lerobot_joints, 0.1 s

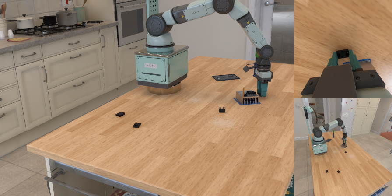R joints -4 66 15 84 -26 34 -5, 530 107 22, 0 0 -100, 61 -79 0, 37. Camera 955 -1665 642, -51 79 -34, 85 53 -4
{"j1.pos": -4.4, "j2.pos": 65.9, "j3.pos": 15.4, "j4.pos": 83.9, "j5.pos": -25.6, "j6.pos": 33.6, "j7.pos": -4.8, "grip.pos": 40}

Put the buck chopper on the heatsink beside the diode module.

{"j1.pos": -4.7, "j2.pos": 62.9, "j3.pos": 14.8, "j4.pos": 85.8, "j5.pos": -23.3, "j6.pos": 34.3, "j7.pos": -0.8, "grip.pos": 0}
